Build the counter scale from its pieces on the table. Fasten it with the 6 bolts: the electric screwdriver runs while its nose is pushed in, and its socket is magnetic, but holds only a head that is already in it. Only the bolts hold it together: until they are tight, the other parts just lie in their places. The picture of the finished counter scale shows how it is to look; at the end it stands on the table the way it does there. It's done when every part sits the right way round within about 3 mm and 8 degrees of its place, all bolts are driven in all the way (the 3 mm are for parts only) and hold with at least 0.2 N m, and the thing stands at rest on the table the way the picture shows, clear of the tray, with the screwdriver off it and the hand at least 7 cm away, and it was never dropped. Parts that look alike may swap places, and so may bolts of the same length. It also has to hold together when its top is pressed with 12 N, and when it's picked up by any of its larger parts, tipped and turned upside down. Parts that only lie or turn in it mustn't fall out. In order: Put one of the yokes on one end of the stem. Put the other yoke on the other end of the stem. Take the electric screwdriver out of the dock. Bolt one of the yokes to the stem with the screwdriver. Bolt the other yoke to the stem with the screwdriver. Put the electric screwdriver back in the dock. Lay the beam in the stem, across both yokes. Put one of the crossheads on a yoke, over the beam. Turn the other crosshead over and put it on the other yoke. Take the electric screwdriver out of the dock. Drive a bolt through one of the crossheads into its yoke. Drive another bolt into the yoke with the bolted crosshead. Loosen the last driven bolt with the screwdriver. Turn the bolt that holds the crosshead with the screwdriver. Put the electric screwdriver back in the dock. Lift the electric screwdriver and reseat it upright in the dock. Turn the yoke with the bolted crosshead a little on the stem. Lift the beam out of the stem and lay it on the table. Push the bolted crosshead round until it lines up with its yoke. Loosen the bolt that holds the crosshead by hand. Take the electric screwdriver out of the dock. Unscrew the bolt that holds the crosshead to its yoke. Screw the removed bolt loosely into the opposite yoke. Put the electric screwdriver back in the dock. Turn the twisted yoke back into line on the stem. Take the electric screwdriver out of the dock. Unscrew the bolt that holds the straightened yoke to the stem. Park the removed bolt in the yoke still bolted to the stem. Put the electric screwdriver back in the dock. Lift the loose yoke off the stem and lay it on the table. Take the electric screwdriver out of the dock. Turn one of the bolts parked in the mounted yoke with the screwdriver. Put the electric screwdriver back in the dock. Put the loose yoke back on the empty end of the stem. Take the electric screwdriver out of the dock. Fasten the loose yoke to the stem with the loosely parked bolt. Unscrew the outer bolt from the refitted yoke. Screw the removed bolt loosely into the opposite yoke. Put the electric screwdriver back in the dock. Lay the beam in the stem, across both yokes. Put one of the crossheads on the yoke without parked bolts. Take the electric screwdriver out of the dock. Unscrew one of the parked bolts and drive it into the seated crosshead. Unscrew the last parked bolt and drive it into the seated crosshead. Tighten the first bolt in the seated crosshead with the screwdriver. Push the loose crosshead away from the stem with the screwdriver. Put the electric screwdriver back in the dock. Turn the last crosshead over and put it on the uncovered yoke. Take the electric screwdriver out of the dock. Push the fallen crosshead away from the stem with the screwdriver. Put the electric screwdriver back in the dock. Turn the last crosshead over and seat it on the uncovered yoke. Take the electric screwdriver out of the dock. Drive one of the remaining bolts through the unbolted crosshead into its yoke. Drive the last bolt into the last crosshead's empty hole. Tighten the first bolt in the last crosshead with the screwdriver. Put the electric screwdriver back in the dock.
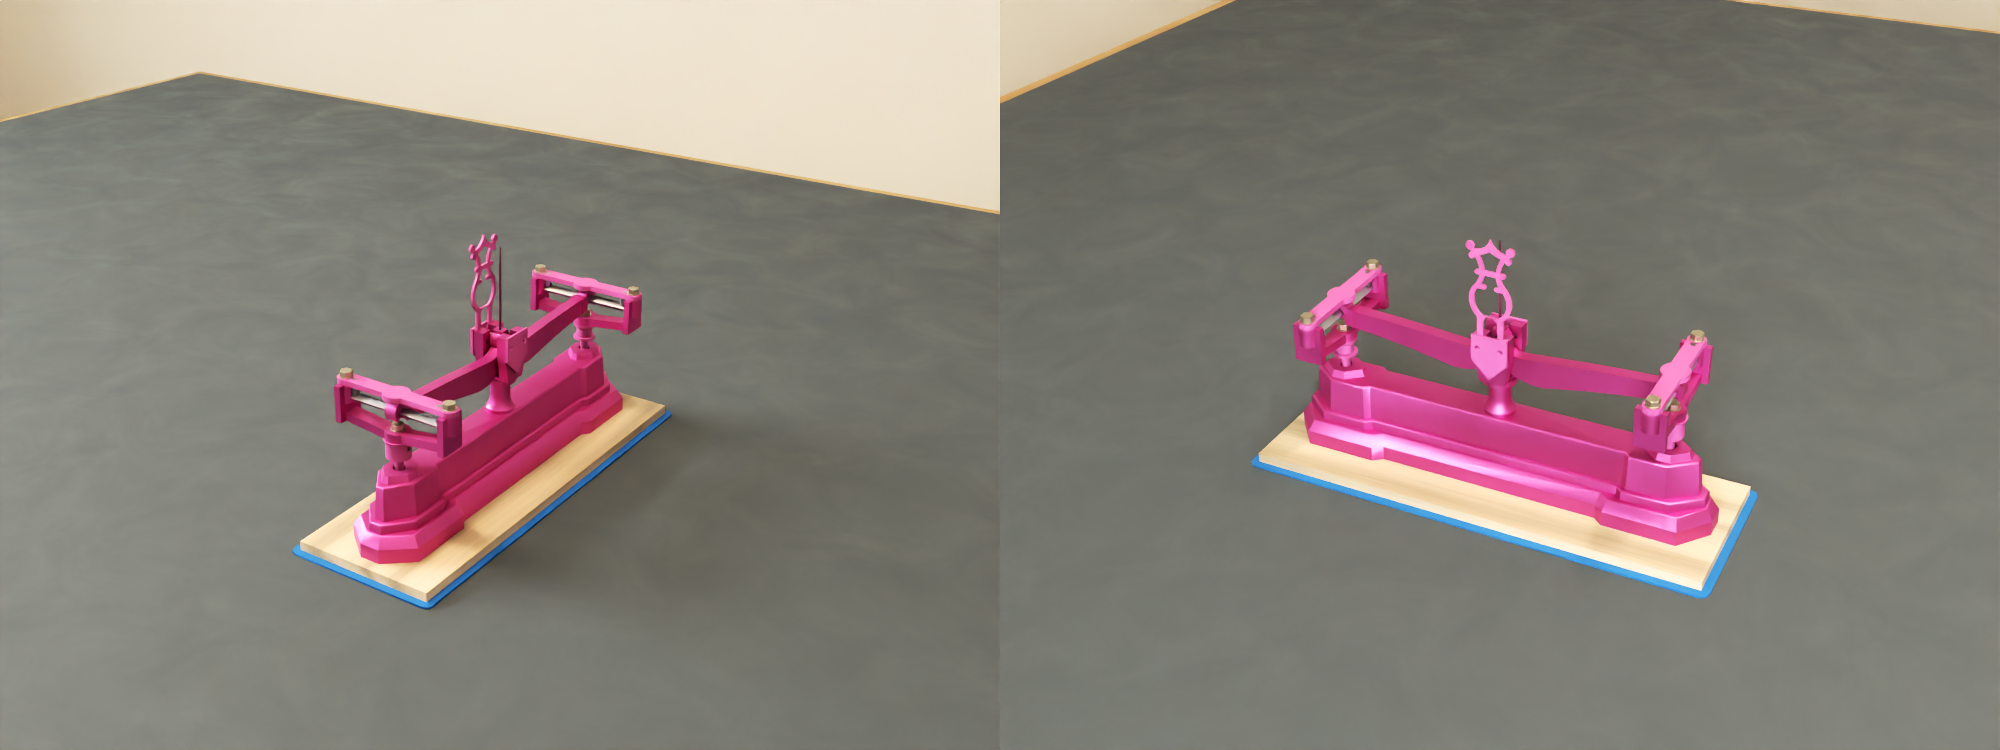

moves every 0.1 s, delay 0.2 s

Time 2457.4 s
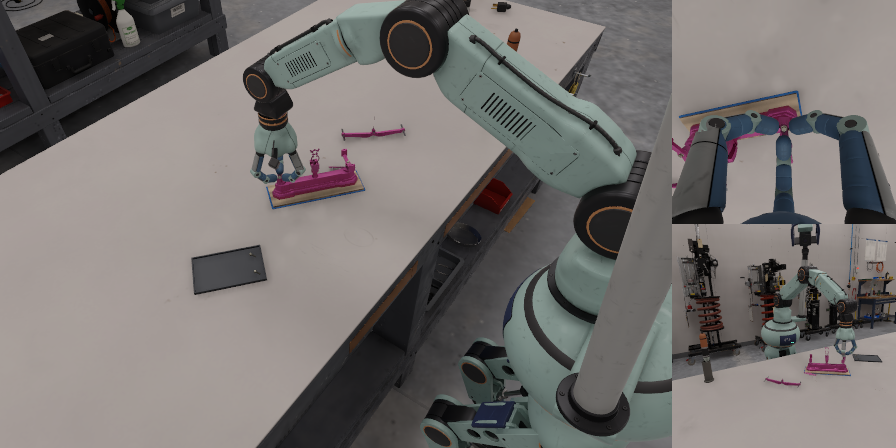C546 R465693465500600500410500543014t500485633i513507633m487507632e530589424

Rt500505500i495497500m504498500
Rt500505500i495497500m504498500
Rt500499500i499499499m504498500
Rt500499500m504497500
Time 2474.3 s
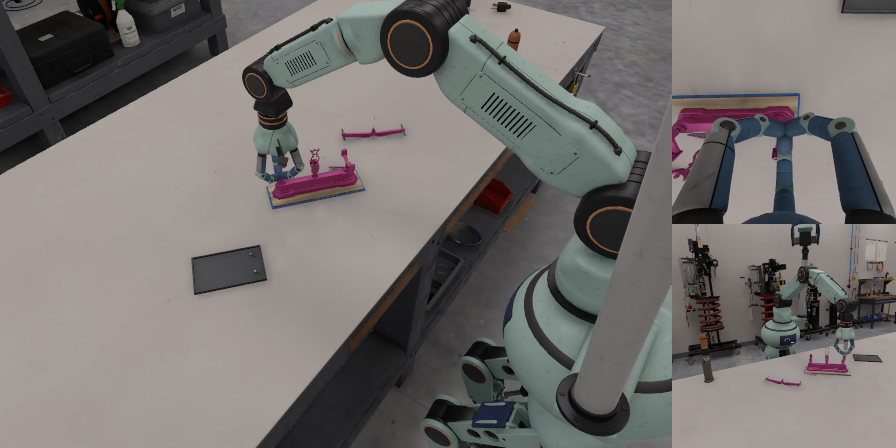C546 R465693465500600500403500525000t500493634i507504634m493505633e530589424

Rt500492500i507504500m493504500
Rt500494499i505503499m495503499
hold
Rm499500500
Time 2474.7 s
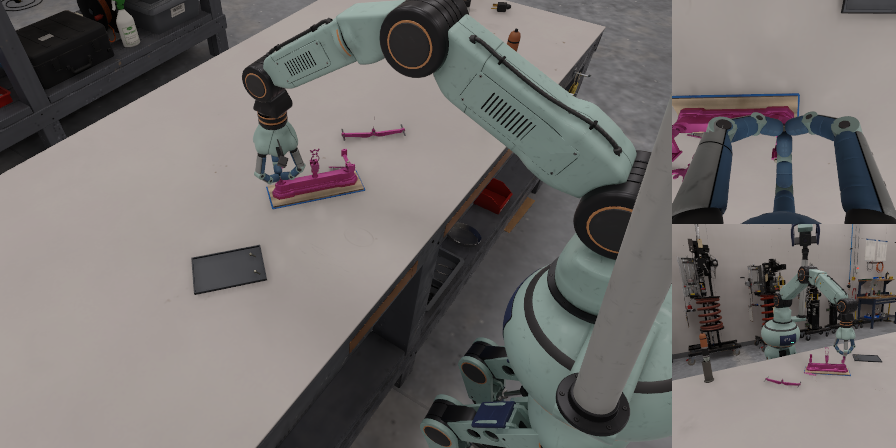C546 R465693465500600500403500525008t500488634i511505634m490506633e530589424

Ri500501500
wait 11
R500499500
R500498501500500501500
R500498501
hold
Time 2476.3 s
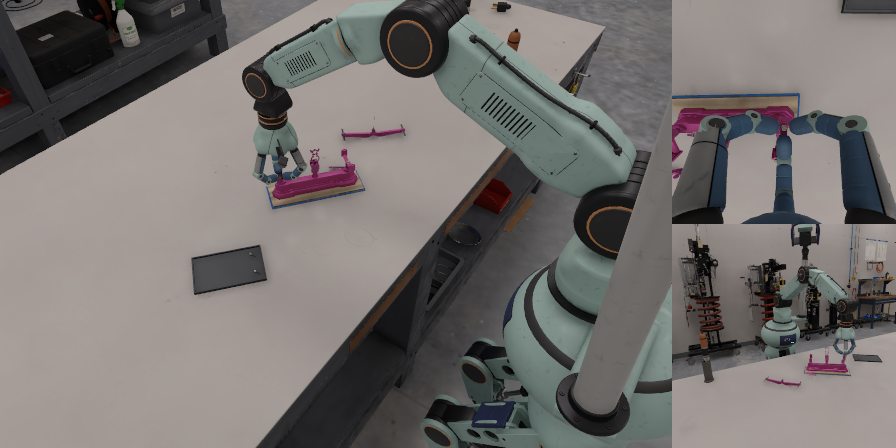C546 R465693465500600500403500525014t500485633i513508633m487508633e530588424

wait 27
R500501500
R501503500
R501503500
R500502500
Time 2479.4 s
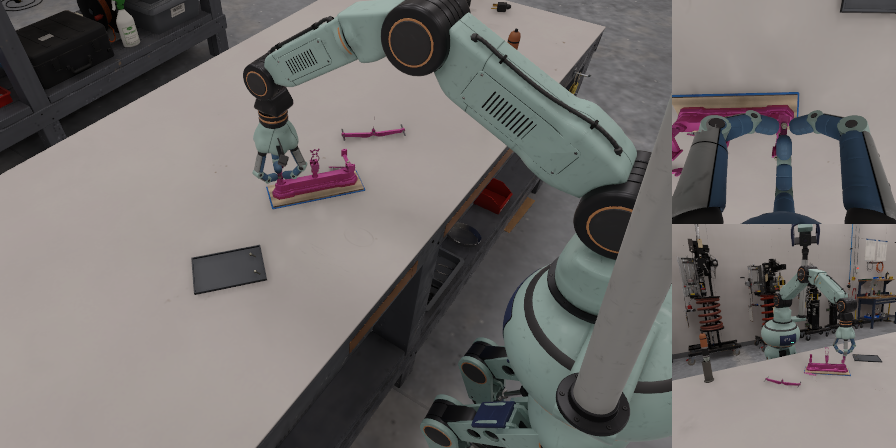C546 R465692465499600500403500525014t500485633i513508633m487508633e530588424

R499502499
hold
R500501500
hold
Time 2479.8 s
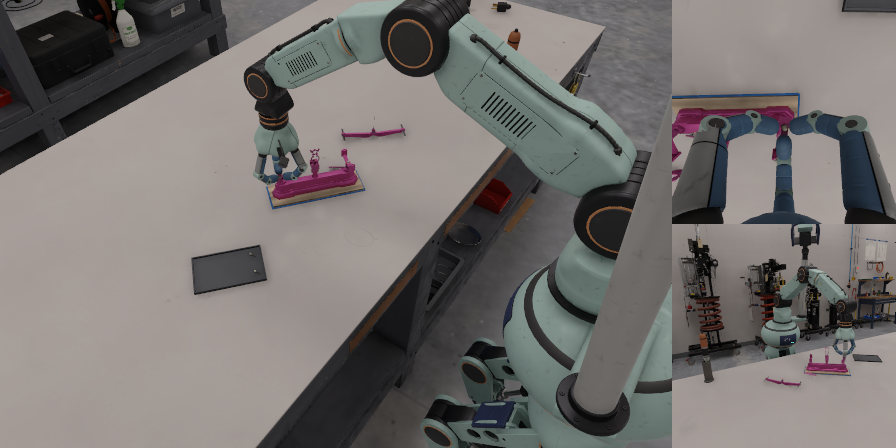C546 R465693465499600500403499525014t500485633i513508633m487507633e530589424

hold
hold
hold
hold
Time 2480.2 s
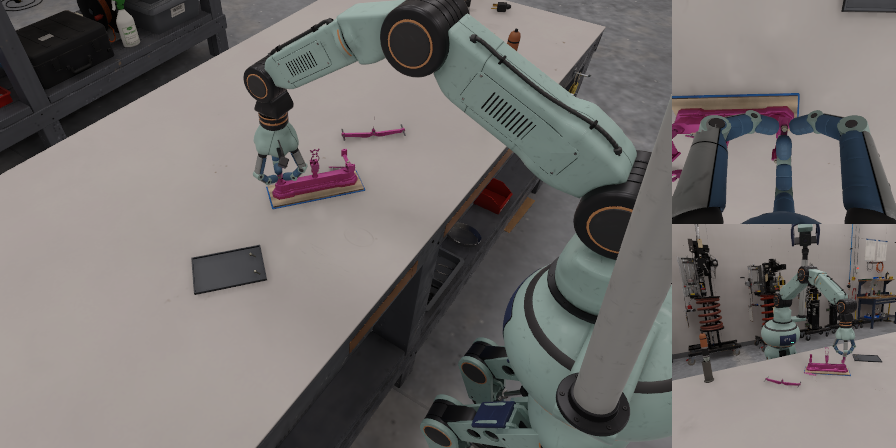C546 R465693465499600500403499525014t500485633i513508633m487507633e530589424

Rt500501500i499499500m501500500
Rt500503499i496498498m504498498
Rt500504498i495497497m505497497
Rt500505497i494496496m506496496
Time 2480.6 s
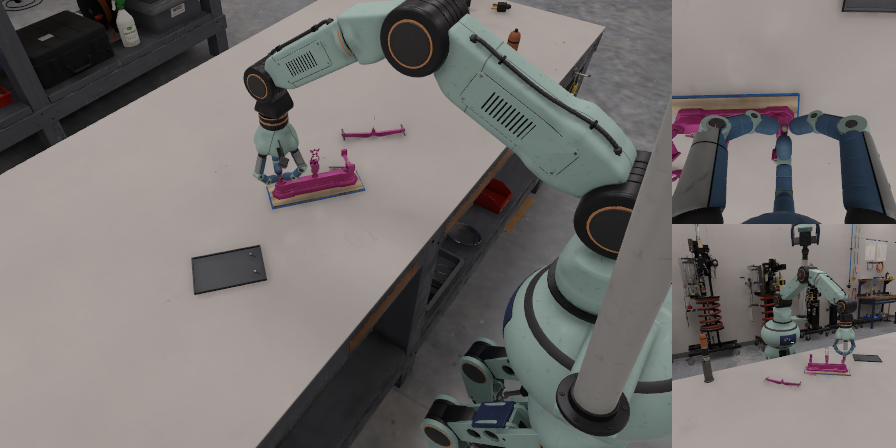C546 R465693465499600500403499525014t500485633i513508633m487507633e530589424

Rt500504498i495497497m505497497
Rt500503499i496498498m504498498
Rt500501501i498499500m501499501
Rt500501500i497498499m502499500
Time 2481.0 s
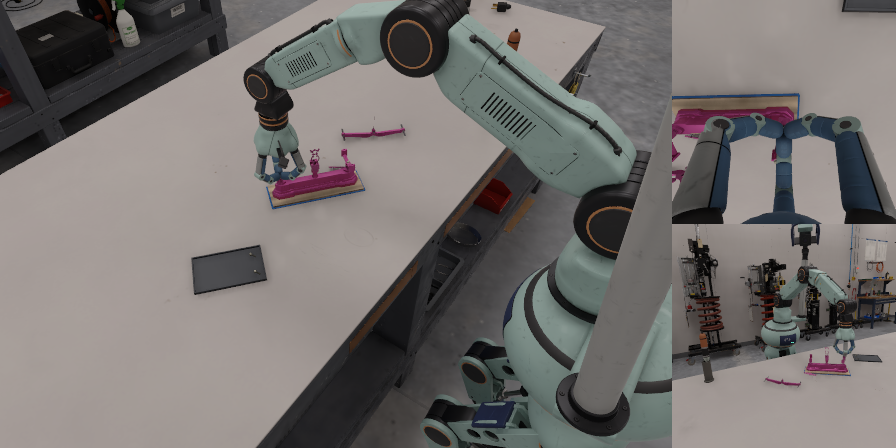C546 R465694465499600500403500525001t500491630i508504630m493504629e530589424

Rt500502499i497498498m503498499
Rt500503498i495497497m504498498
Rt500502500i497499499m502499500
Rt500503499i495498497m503498498
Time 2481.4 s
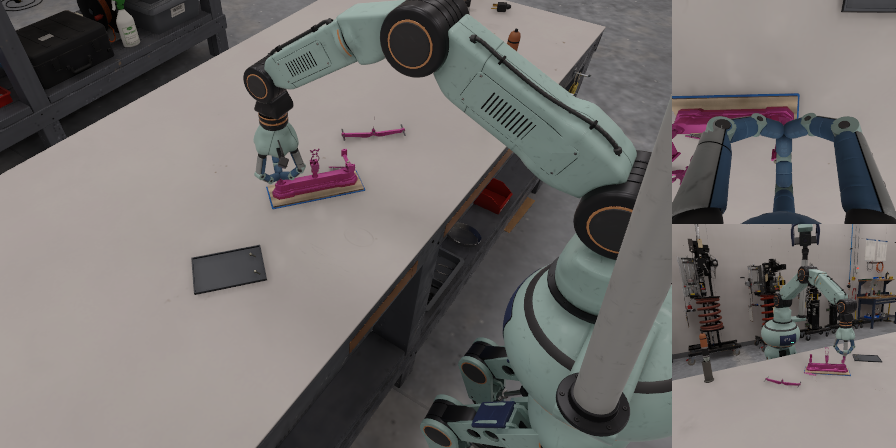C546 R465693465499600500403500525000t500491630i508504630m494503630e530589424

hold
Rt500503499i494497497m504497498
hold
Rt500503498
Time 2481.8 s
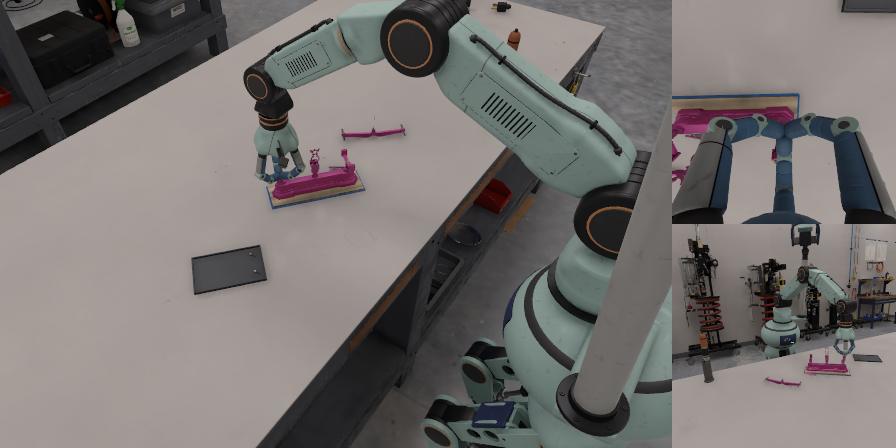C546 R465693465499600500403500525000t500492631i508504631m494504630e530589424

Rt500504498i494497496m505497497
hold
hold
hold
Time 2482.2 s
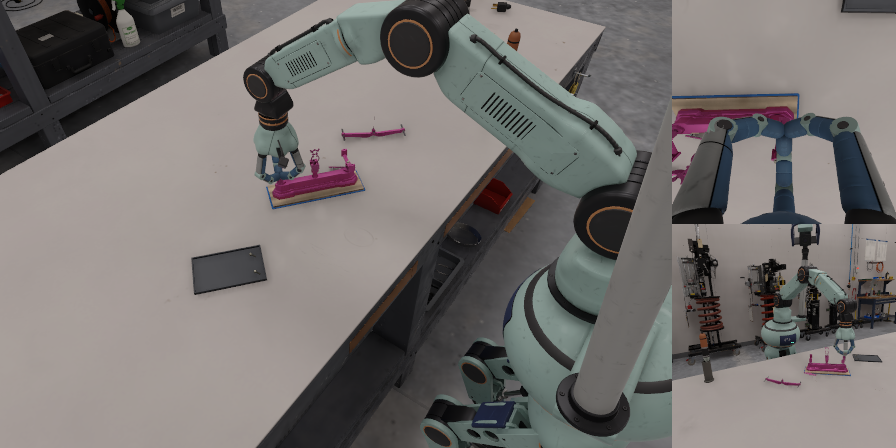C546 R465693465499600500403499525000t500492631i507504631m495503630e530589424

hold
hold
hold
hold
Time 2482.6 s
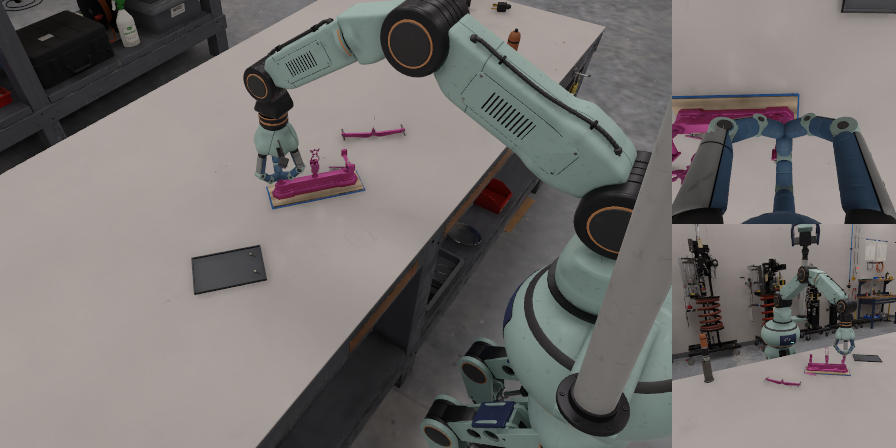C546 R465693465499600500403499525000t500492631i507504631m495504630e530588424

hold
hold
hold
hold
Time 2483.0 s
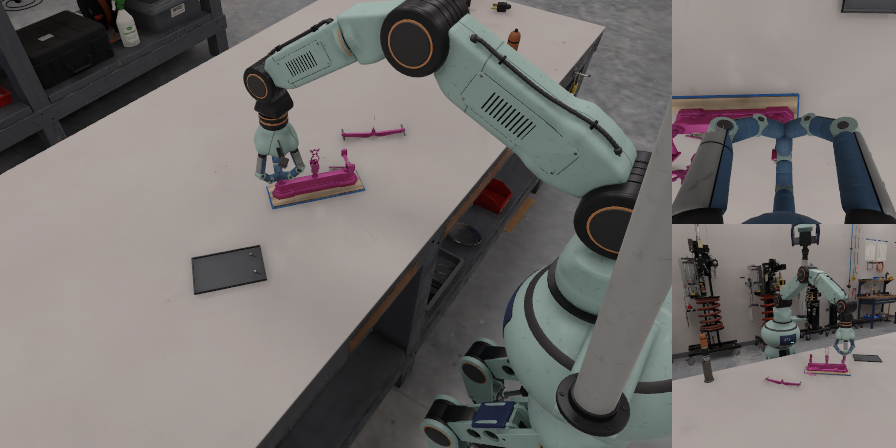C546 R465693465499600500403499525000t500492631i507504631m495504630e530588424

hold
hold
hold
hold
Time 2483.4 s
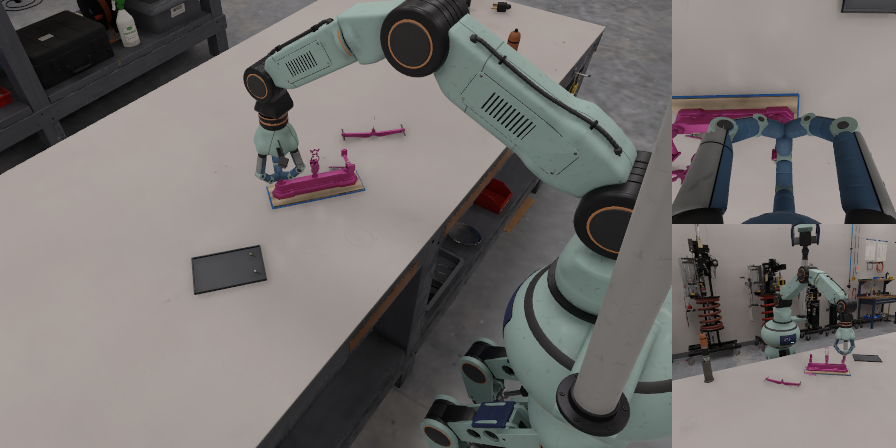C546 R465693465499600500403499525000t500492631i507504631m495504630e530588424

hold
hold
hold
hold
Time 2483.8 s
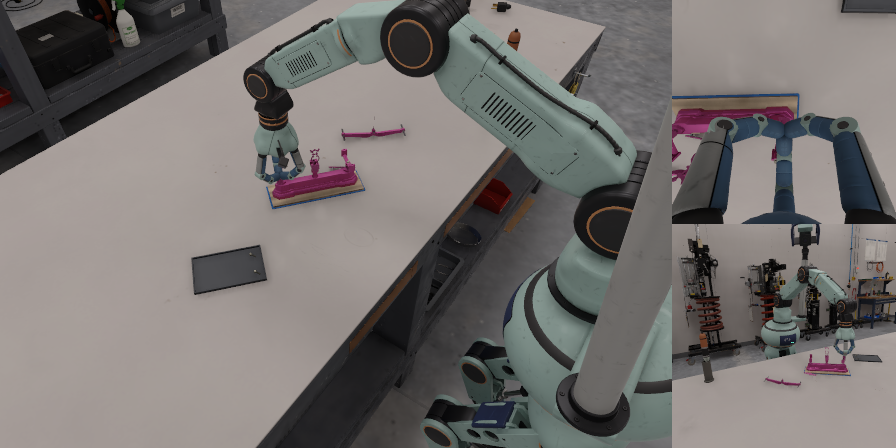C546 R465693465499600500403499525000t500492631i507504631m495504630e530588424

hold
hold
hold
hold
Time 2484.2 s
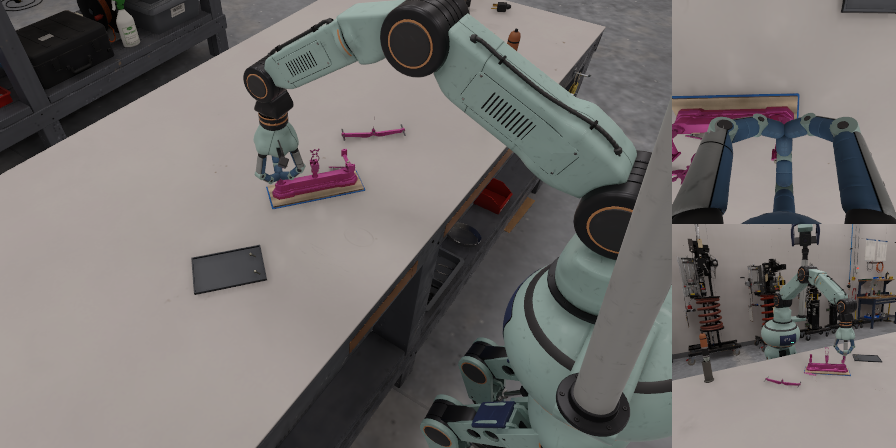C546 R465693465499600500403499525000t500492631i507504631m495504630e530588424

hold
hold
hold
hold
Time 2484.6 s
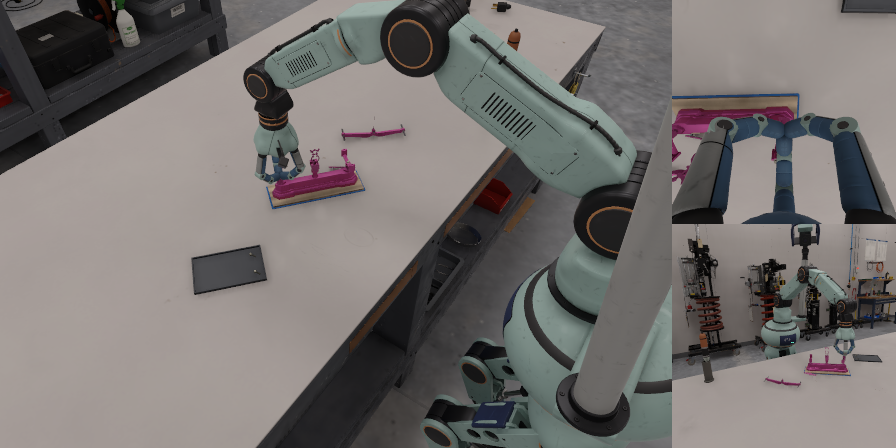C546 R465693465499600500403499525000t500492631i507504631m495504630e530588424

hold
hold
hold
hold
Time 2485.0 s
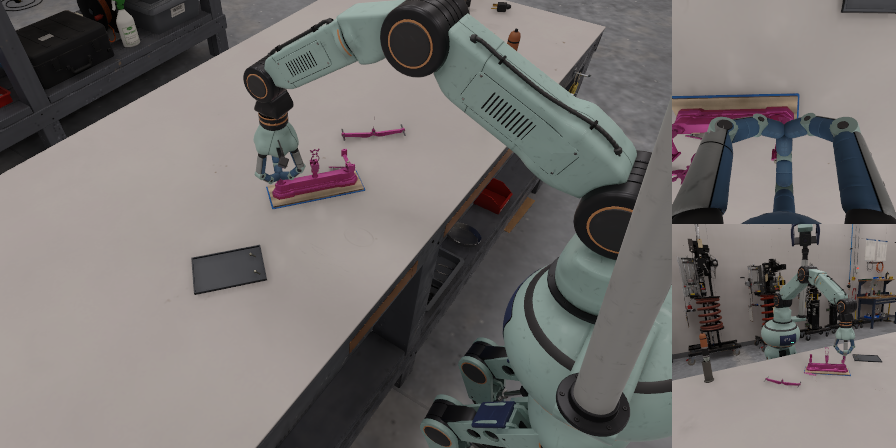C546 R465693465499600500403499525000t500492631i507504631m495504630e530588424

hold
hold
hold
hold
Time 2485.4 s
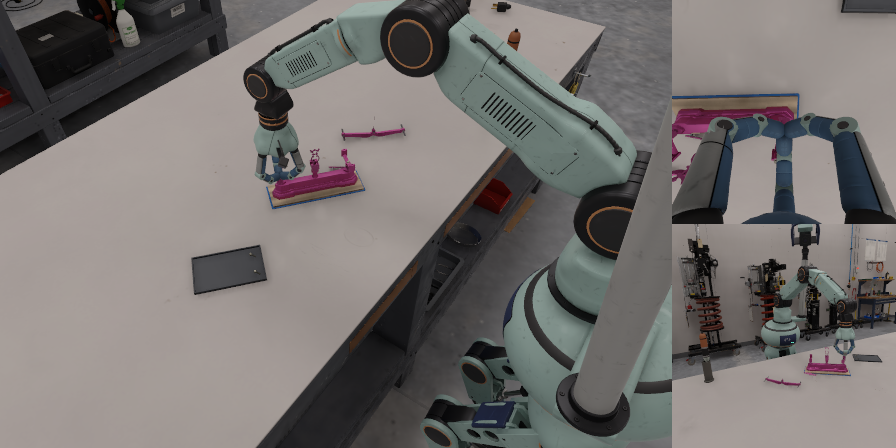C546 R465693465499600500403499525000t500492631i507504631m495504630e530588424

hold
hold
hold
R500501500500496500500
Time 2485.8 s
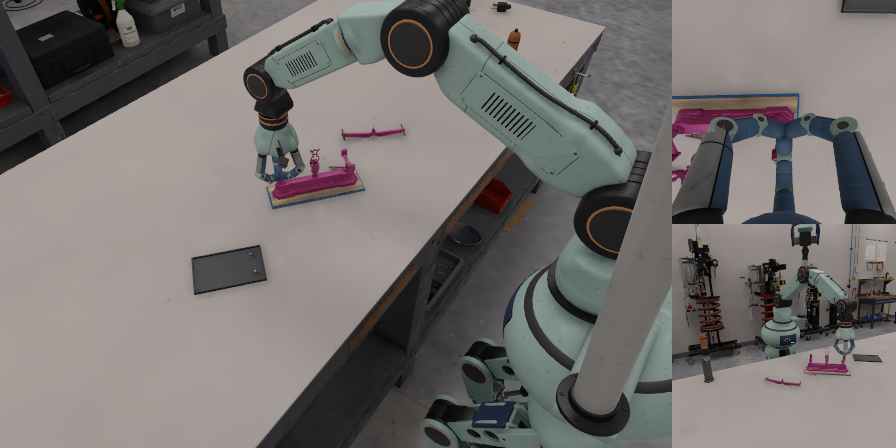C546 R465693465499600500403499525000t500492631i507504631m495504630e530588424

R500501500500491500500
R500501501500485500500
R500502501500478500500
R500502500500475500500
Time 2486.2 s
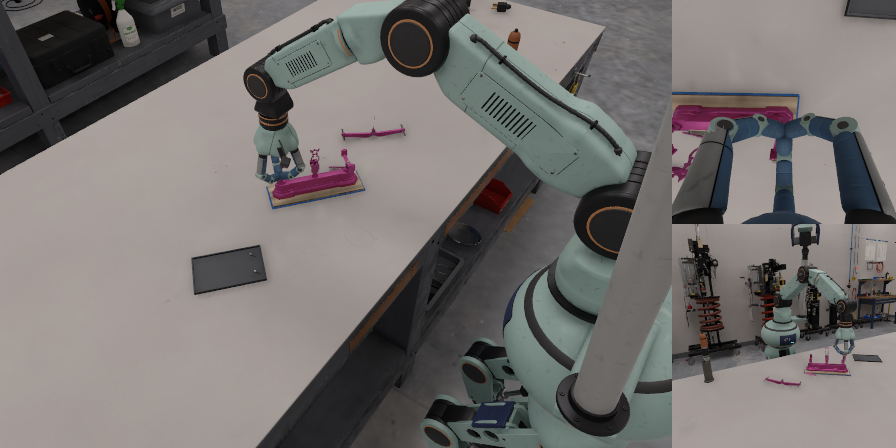C546 R465693464499600500402499519000t500492631i507504631m495504630e530588424

R500502500500474500500
R500502500500474500500
R500501501500474500500
R500501501500475500500
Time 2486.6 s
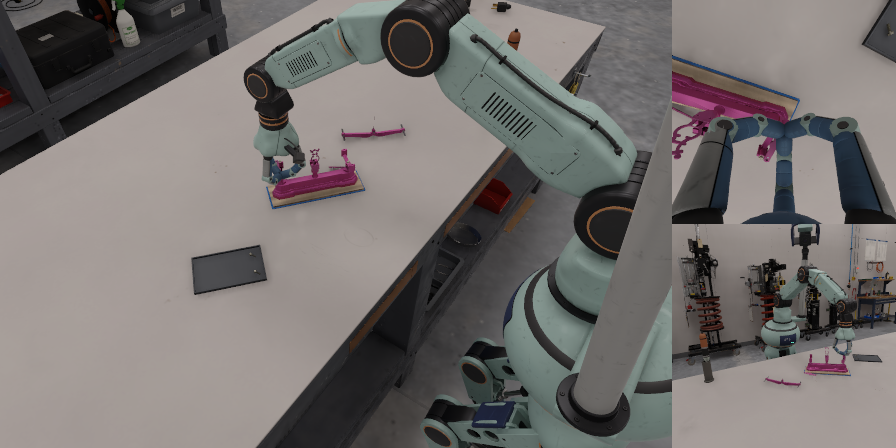C546 R465693464499600499401499483000t500492631i507504631m495504630e530588424

R500502501500475500500
R500502500501474500500
R500502500501474500500
R500502500500475499500
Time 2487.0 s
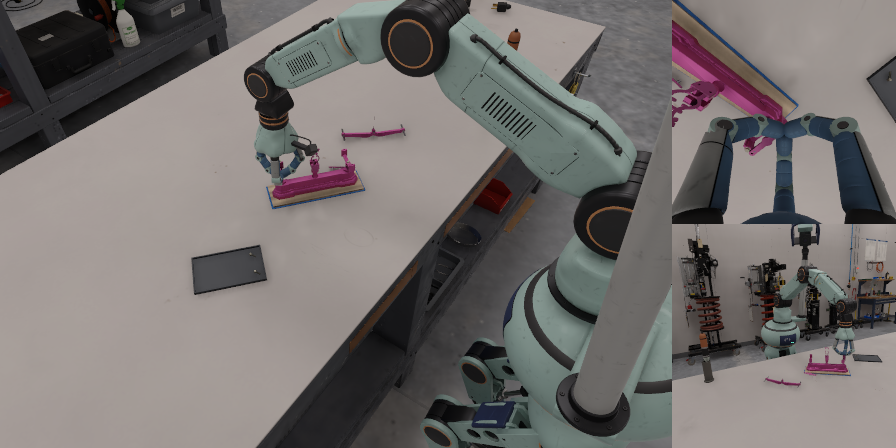C546 R466693465499600499418499443000t500492631i507504631m495504630e530588424

R500502500500475499500
R499502500500474500500
R500502500500474500500
R500502500500475500500
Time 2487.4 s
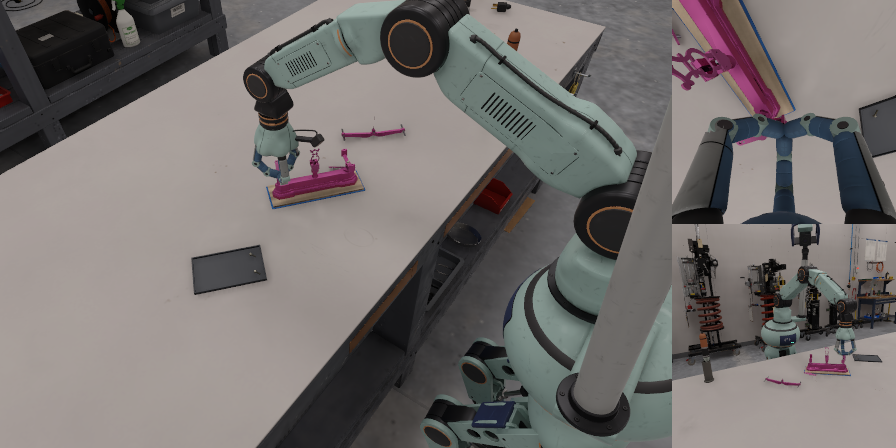C546 R466693465500600500445500416000t500492631i507504631m495504630e530589424

R499502500500475500500
R500502500500478500500
R500502500500483500500
R500502500500490500500
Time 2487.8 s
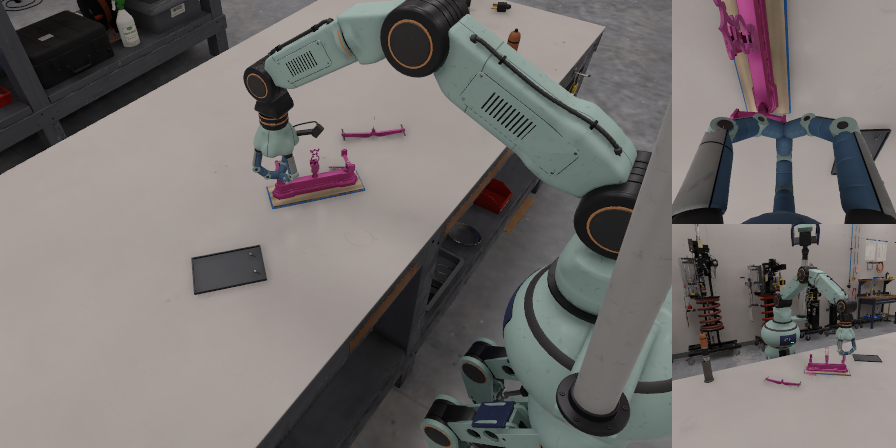C546 R466693465500600499480499402000t500492631i507504631m495504630e530589424

hold
hold
hold
hold
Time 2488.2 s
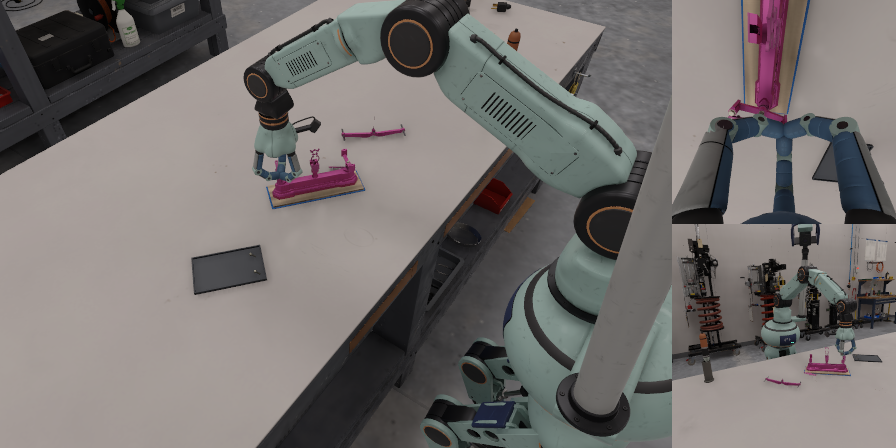C546 R466693465500600500492499400000t500492631i507504631m494504630e530589424

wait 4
Rt500503498i495498497m504497498
Rt500499500i499500499m499500500
Rt500494501i504503501m494503502
Rt500493501i506504501m493504502
Rm493504503
Ri503502501m493504503
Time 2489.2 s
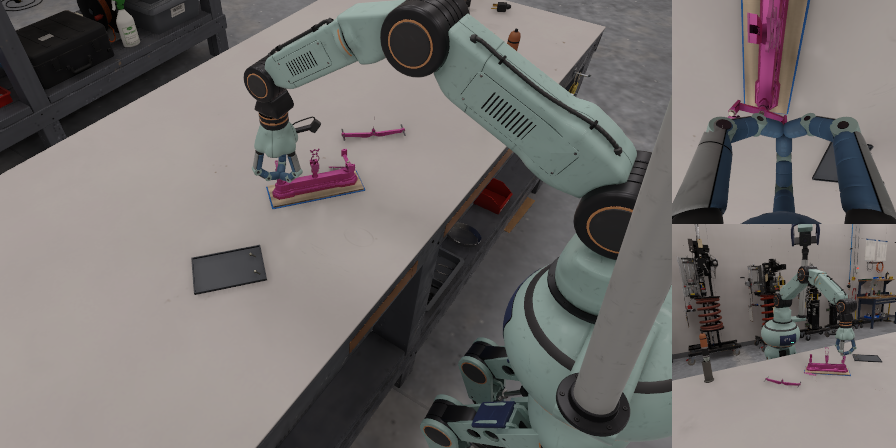C546 R466693465500600499492499400004t500489632i509505631m493504630e530589424

Rm497502502
hold
Rt500499501m501500500
hold
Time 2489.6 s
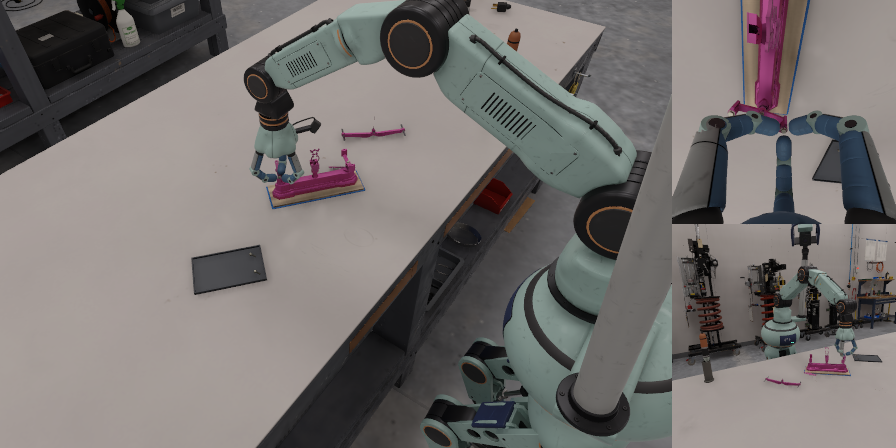C546 R466694465500600499492499400014t500486632i513508632m486508633e530589424

hold
hold
Rt500498502
hold
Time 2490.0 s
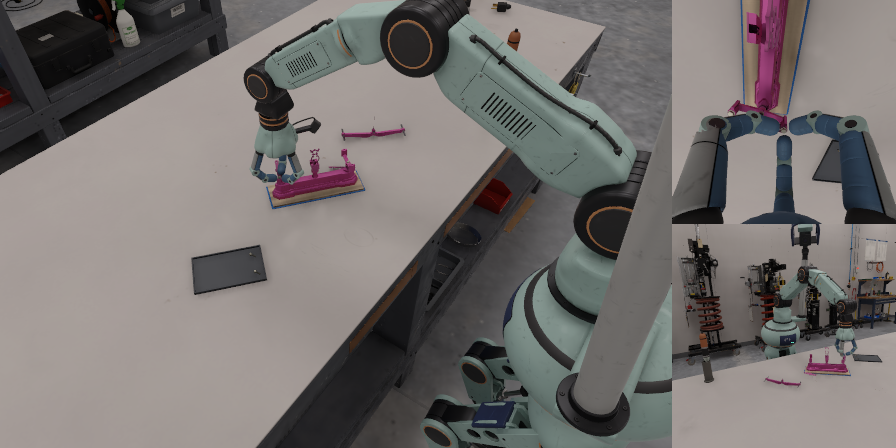C546 R466694465500600499492499400014t500486632i513508632m487508633e530589424

hold
hold
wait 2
R500500500t500498502
R500498500
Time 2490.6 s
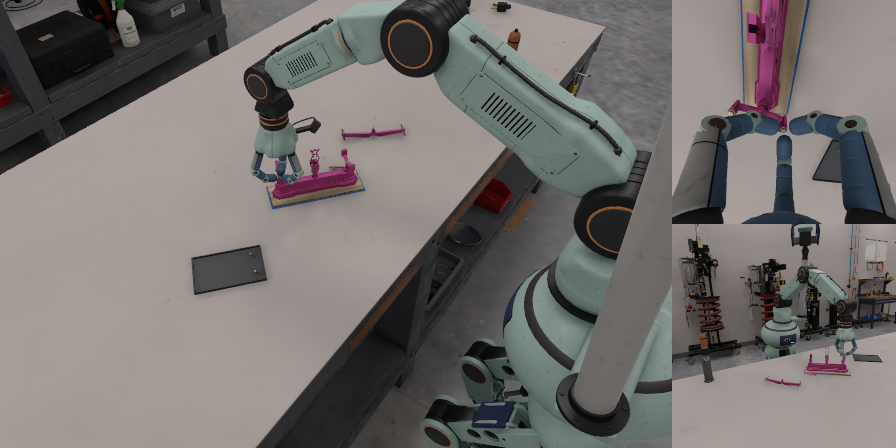C546 R466694465500600500492500400014t500485632i513508632m487508633e530589424

R500497500500506500500
R499497500500515500500
R499498500500526500500t500501499
R500499500500537500500
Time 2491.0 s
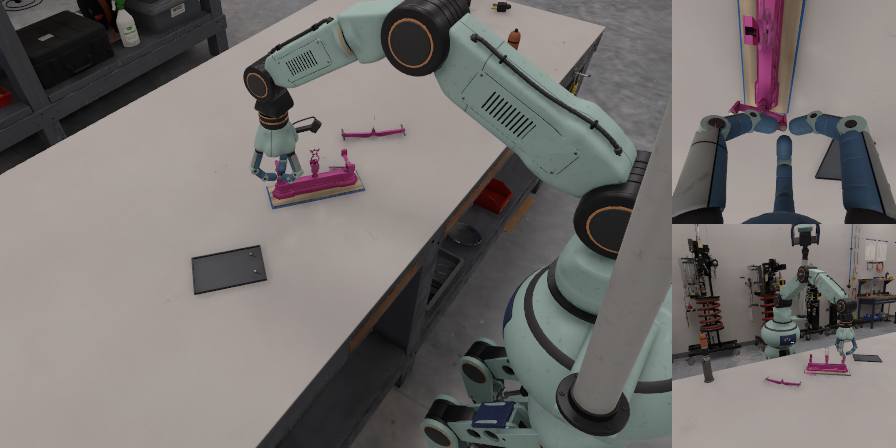C546 R466693465500600500485500401015t500484634i513508632m487508633e530588424

R500500500499544500500
R500500500499546500500
R501500500500546500500
R501500500500545500500
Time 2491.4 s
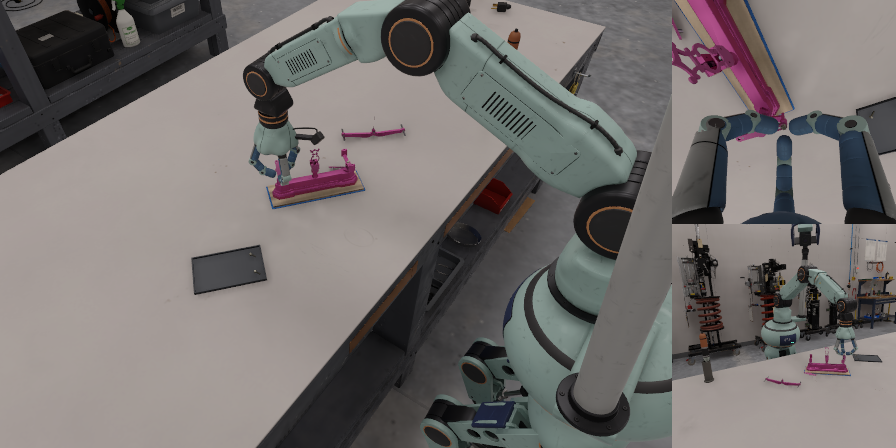C546 R465692465500600499433499426015t500484633i513508632m487508633e530588424

R500500500500546500500
R499499501500546500500
R499499501500539500500
R500500500500529500500
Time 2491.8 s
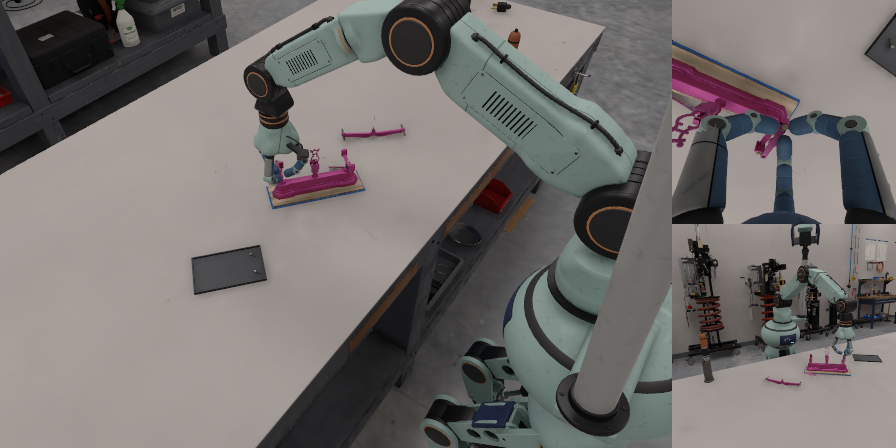C546 R465692465500600500400500495015t500484633i513508632m487508633e531588424

R500500500500518500500
R500500500
R500500500500502500500
hold
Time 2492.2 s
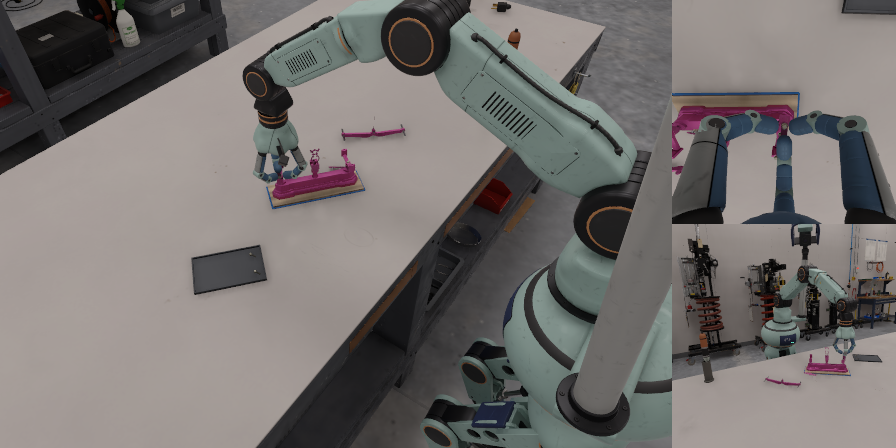C546 R465692465500600500403500525015t500484633i513508632m487508633e530588424

R500500500
hold
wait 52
R500500500499504500500
R500500500499513500500
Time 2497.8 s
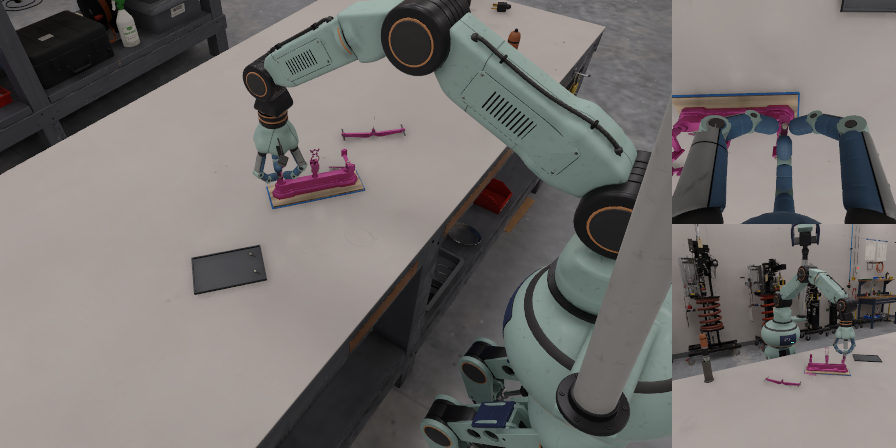C546 R465692465500600500403500525015t500484633i513508632m487508633e530588424

R500500500500524500500
R500500500500535500500
R500500500500542500500
R500501500500544500500
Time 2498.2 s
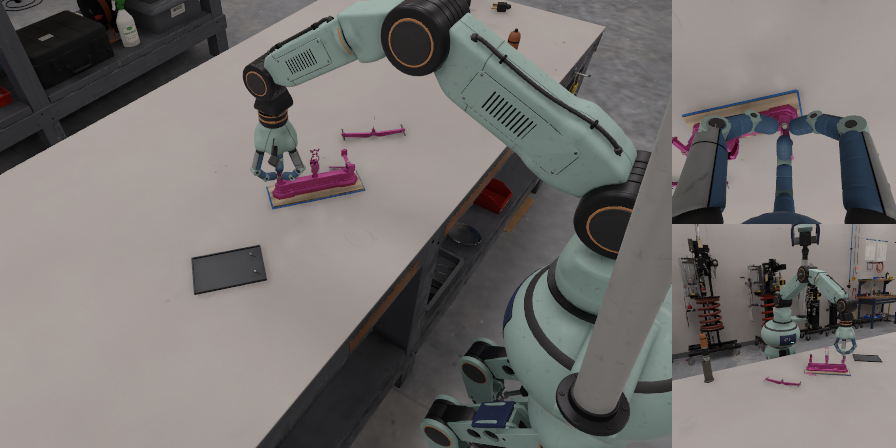C546 R465692465500600500413500550015t500484633i513508632m487508633e530588424

R500501499500544500500
R500500499500544500500
R500500500500544500500
R500500500500545500500
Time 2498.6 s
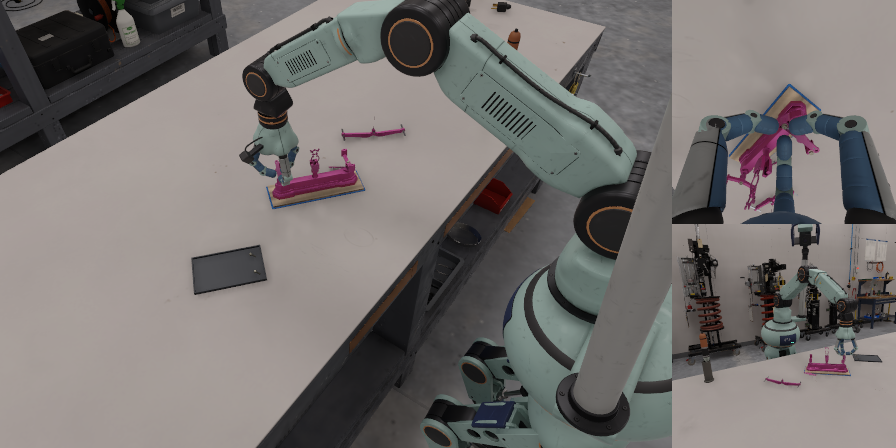C546 R465692465500600500463500593015t500484633i513508632m487508633e530588424

R500500500500540500500
R500500500500530501500
R500500500500520500500
R500499501500509500500
